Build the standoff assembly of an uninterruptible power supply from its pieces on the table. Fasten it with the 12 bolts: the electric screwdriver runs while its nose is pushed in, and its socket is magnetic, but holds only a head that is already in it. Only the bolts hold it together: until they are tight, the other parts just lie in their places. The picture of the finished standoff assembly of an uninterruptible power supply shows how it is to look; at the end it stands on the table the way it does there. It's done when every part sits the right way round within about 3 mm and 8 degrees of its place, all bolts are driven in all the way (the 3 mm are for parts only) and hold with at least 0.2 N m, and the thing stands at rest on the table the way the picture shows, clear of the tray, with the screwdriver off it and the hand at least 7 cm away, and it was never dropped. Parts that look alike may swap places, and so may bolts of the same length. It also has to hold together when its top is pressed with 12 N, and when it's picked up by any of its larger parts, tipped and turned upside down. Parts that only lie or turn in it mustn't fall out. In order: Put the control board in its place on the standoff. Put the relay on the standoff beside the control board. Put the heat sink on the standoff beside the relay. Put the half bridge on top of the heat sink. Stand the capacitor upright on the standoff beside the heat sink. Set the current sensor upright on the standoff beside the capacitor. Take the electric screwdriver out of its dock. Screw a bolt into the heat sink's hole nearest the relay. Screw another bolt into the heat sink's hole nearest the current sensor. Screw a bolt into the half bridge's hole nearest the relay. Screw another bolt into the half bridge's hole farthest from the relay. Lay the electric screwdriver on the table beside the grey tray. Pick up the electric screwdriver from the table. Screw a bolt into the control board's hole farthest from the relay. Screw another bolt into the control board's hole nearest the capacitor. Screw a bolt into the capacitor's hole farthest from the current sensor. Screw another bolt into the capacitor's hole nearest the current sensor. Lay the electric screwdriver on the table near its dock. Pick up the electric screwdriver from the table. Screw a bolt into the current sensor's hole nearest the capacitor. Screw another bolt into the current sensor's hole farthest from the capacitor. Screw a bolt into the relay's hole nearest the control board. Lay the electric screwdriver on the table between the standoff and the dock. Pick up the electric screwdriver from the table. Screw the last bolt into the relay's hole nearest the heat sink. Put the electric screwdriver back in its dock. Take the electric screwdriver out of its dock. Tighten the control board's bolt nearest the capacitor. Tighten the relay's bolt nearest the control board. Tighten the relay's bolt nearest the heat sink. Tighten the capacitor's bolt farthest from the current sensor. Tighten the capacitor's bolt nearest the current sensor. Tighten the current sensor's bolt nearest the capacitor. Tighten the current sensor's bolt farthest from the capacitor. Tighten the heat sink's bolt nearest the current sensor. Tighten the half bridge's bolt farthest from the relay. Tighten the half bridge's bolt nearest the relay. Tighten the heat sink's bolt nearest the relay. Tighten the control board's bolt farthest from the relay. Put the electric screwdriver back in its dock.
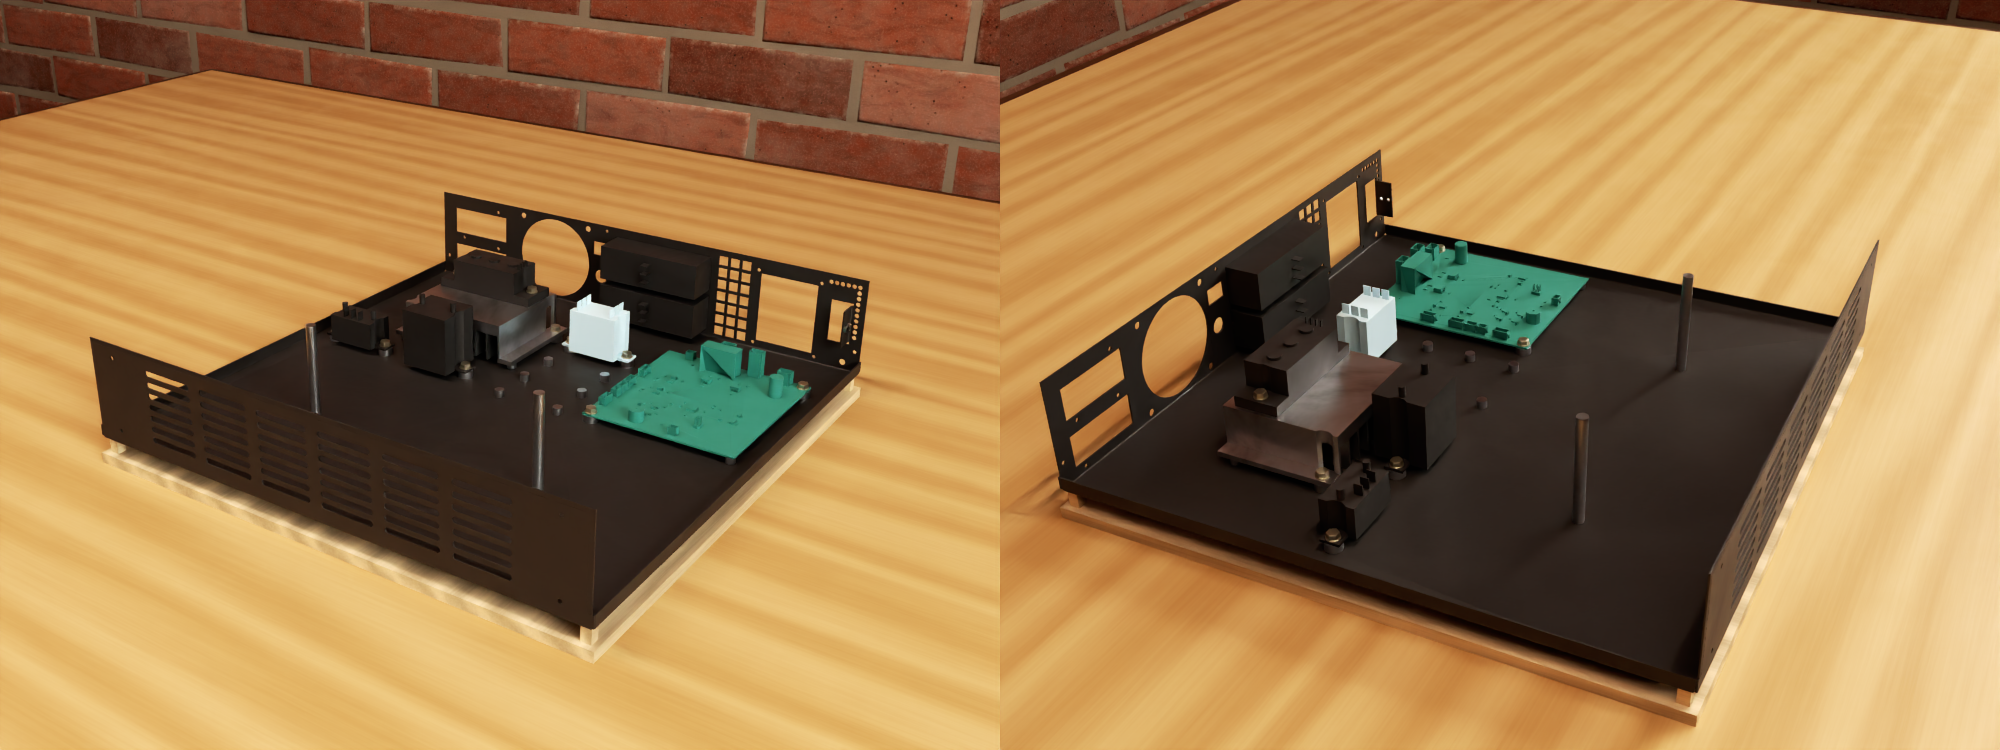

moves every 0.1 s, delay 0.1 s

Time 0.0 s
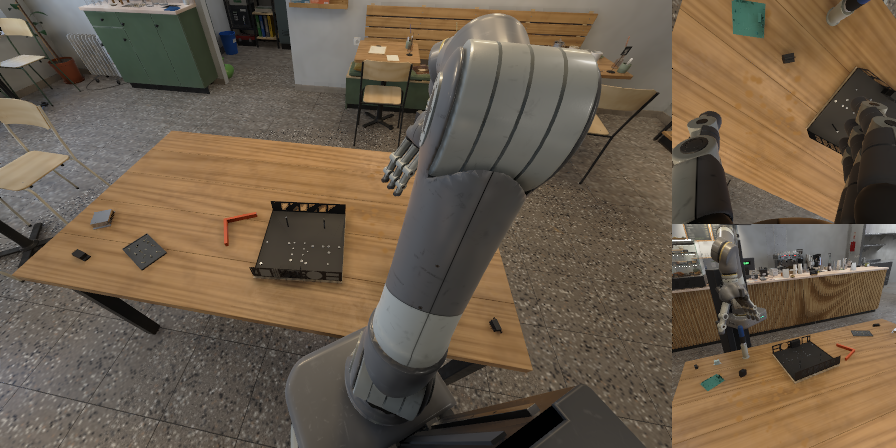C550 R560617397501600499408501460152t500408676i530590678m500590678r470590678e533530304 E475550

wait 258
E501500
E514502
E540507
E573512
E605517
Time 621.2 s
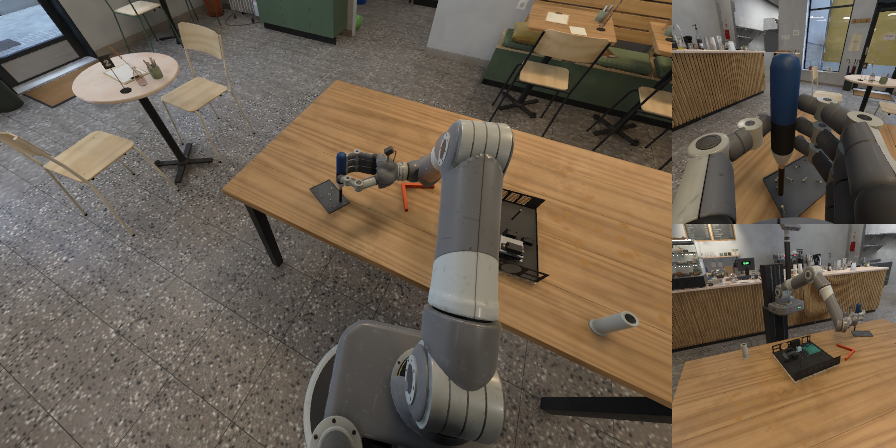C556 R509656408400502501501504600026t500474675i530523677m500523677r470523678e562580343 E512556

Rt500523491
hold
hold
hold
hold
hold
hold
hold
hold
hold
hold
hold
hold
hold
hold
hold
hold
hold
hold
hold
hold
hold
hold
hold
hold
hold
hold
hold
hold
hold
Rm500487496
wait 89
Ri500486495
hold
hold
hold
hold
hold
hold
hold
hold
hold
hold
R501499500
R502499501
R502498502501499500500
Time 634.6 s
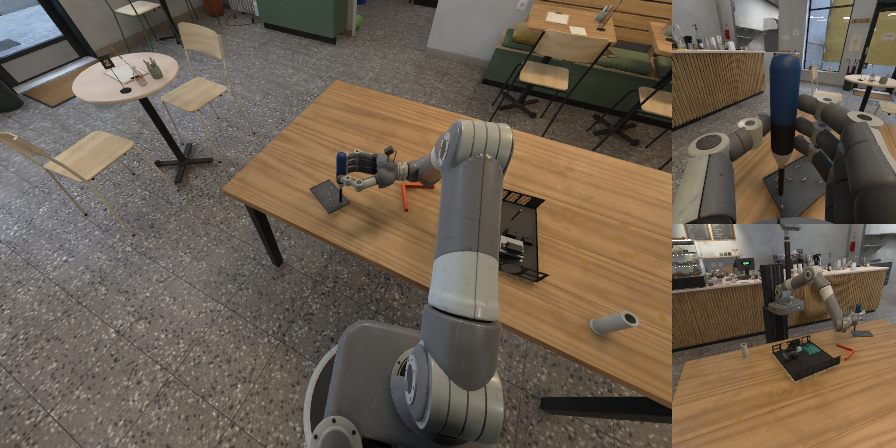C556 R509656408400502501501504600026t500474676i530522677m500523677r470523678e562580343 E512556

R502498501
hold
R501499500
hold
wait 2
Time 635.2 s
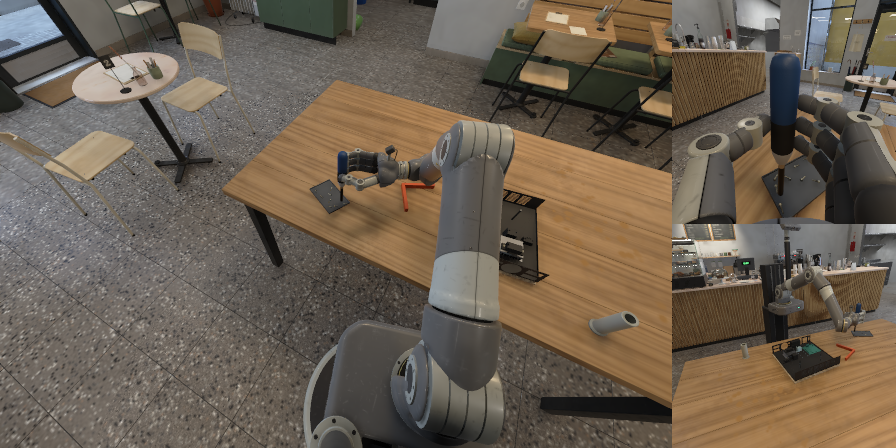C556 R510656408400502500500503600026t500474676i530522677m500523677r470523678e562581343 E512556

hold
hold
hold
hold
hold
hold
hold
R500499500
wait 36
R501501500
R504504499
R506507499
R506509499
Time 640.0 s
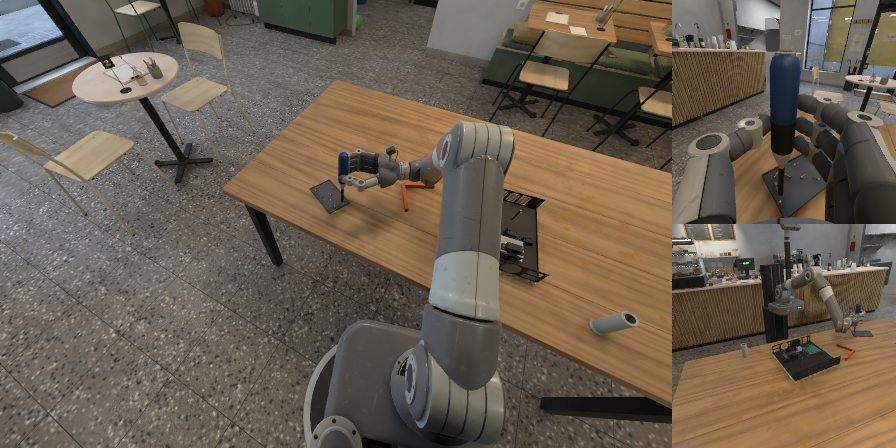C556 R511658408400502500500503600026t500474676i530522677m500523677r470523678e563582344 E512556

R503508500
R501505500
R500503500
R500503500
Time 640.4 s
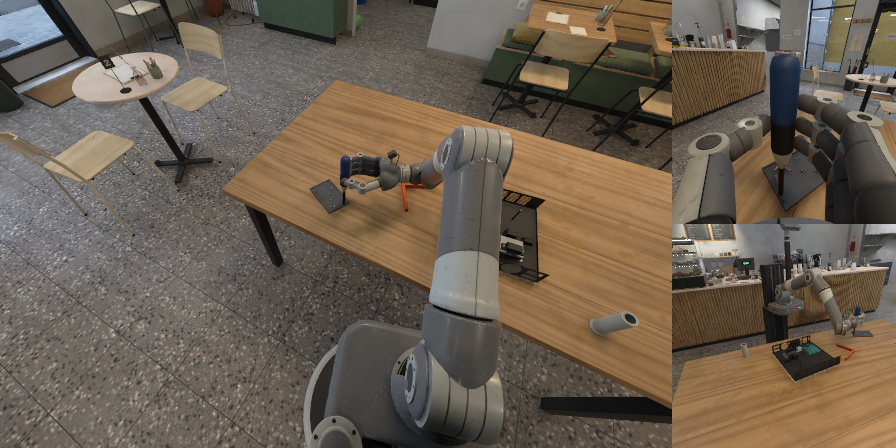C556 R512661408400502500500503600026t500474676i530522677m500523677r470523678e564584345 E512556

hold
hold
hold
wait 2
R500500499500501500500
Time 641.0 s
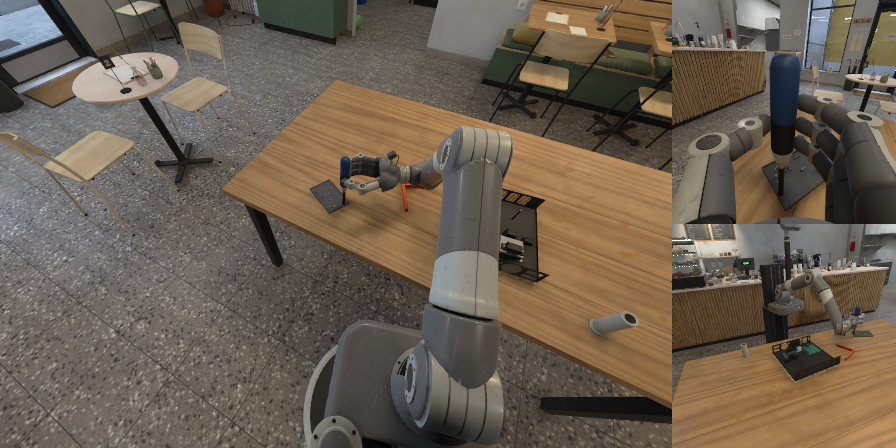C556 R512661408400502500500503600026t500474676i530522677m500523677r470523678e564585345 E512556

R500500499500507499500
R499500499500514499500
R499500499500520500500e489475490
R501500499500522500500
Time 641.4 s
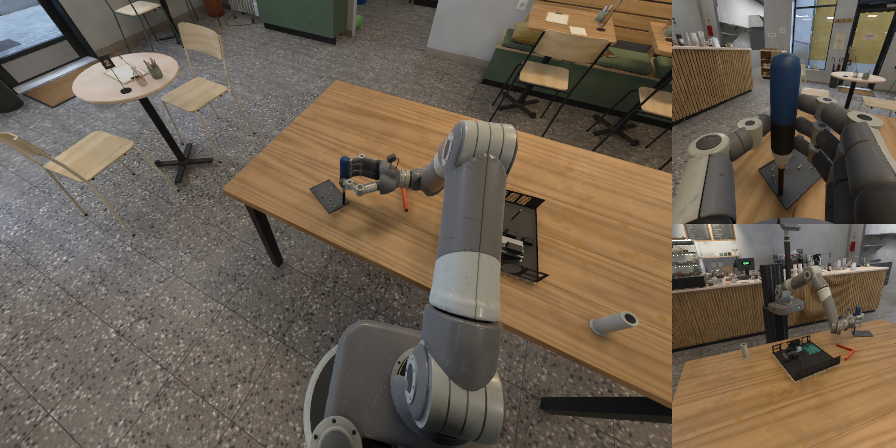C556 R511661408401502514514503599026t500474676i530522677m500523677r470523678e563580343 E512556

R503500498500517500500r500485495
R506500498500509500500
R507500499
R506499499
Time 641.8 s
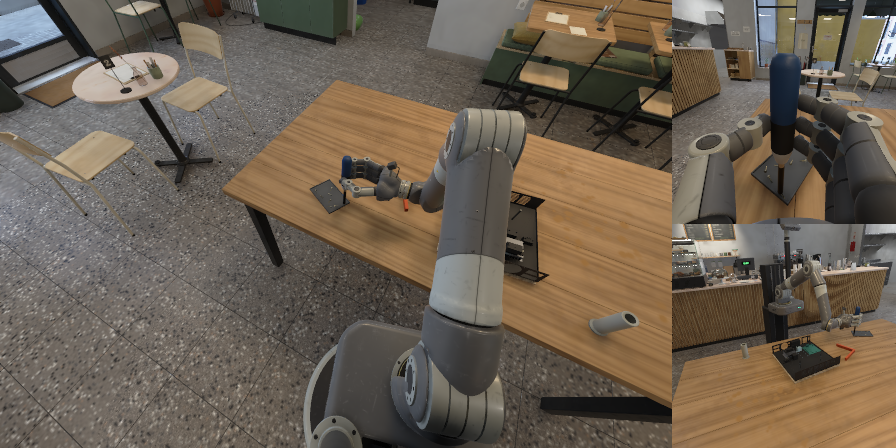C556 R513661408406502535535503594026t500474676i530522677m500523677r470523678e560572339 E512556

R503496500
R500494500500500499500
R493491498501500495500
R484491495503500490500
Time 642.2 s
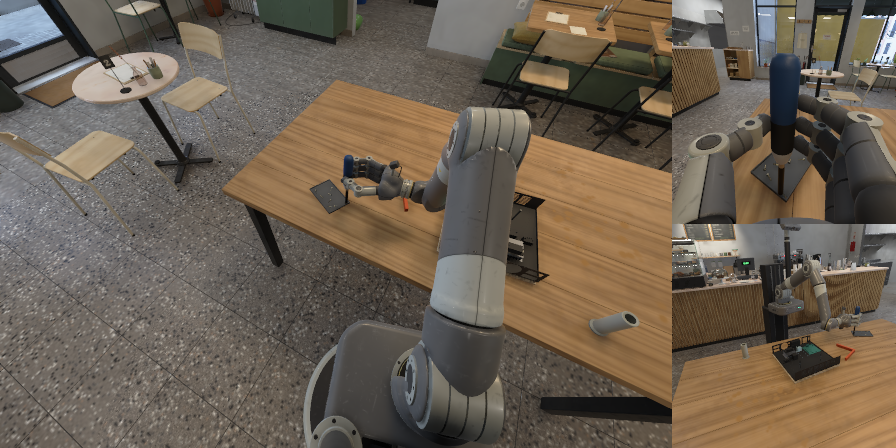C556 R513659407406505535535502594026t500474676i530522677m500523677r470523678e559569338 E512556

R471495492506500482500
R463500489507500474500
R459504488508499471500
R460509488508497470500
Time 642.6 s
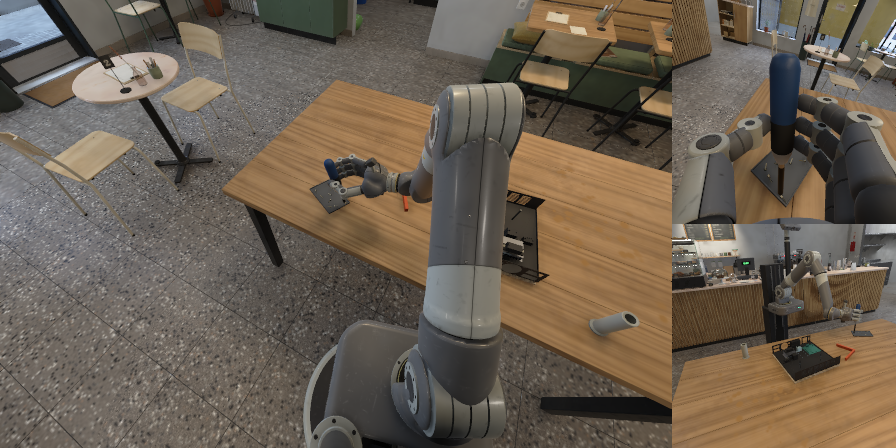C556 R501659404411528536532484593026t500474676i530522677m500523677r470523678e548558331 E512556

R463515488508496470500
R465518488507495470500e457480470
R469522487506494470500
R472525487505493470500
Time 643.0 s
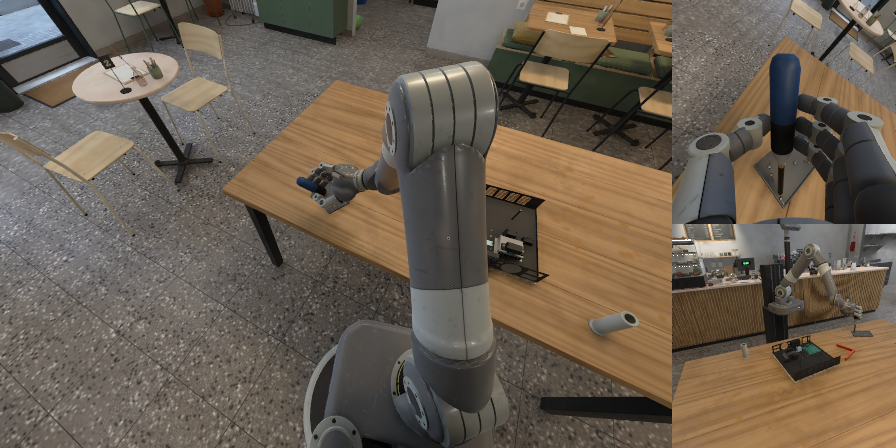C556 R485667399428561535513463592026t500474676i530522677m500523677r470523678e529547318 E512556

R478528487504492471500
R482527488504493475500
R489522493503495483500
R495515497501497491500
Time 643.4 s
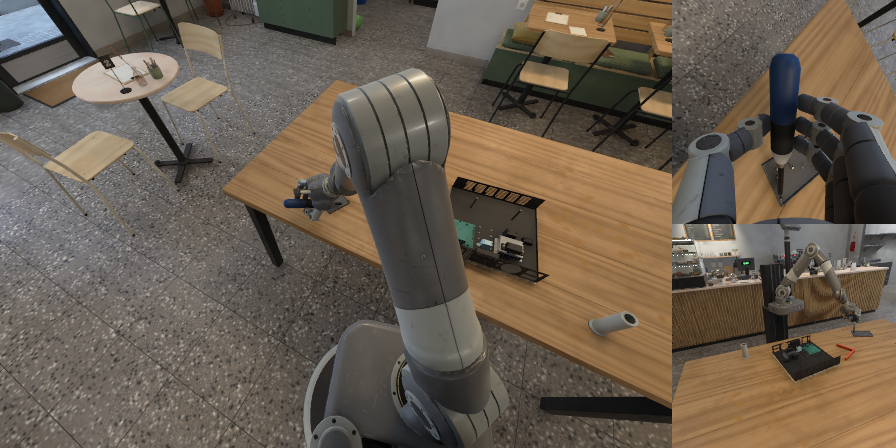C556 R476681394454583533486457589026t500474676i530522677m500523677r470523678e512547310 E512556

R500510499m500488496
R501506499
R500502500
hold
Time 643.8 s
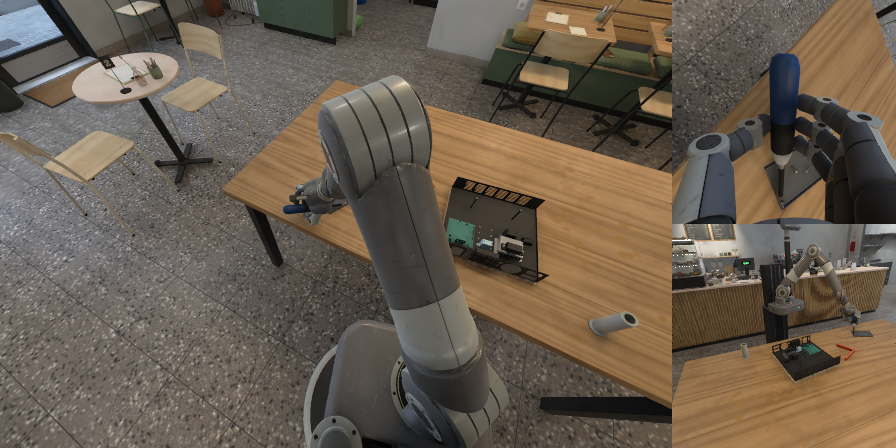C556 R476684394457584532484458589026t500474676i530522677m500523677r470523678e510548311 E512556

R500500500m500488497
hold
hold
Rm500488496
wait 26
Rr500486495
hold
R502500500
R506500500
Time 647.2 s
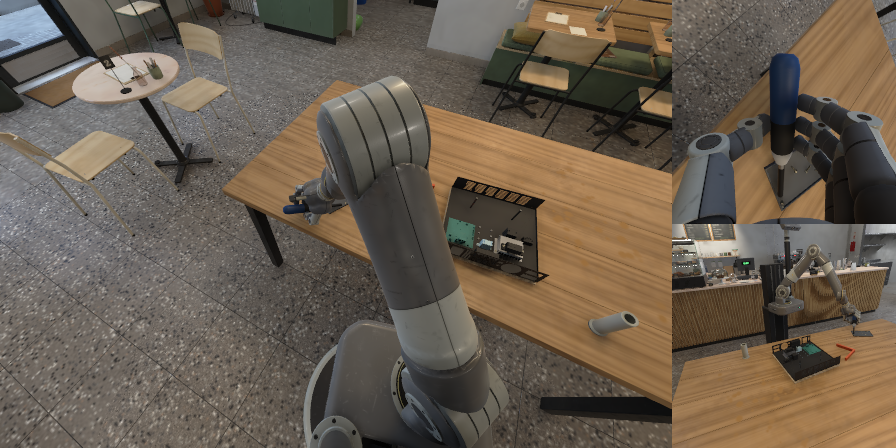C556 R475684394457584532484458589026t500474676i530522677m500523678r470523678e510548311 E512556

R509500500
R509500500500499501500
R507500500i500487495r500485495
R505500501
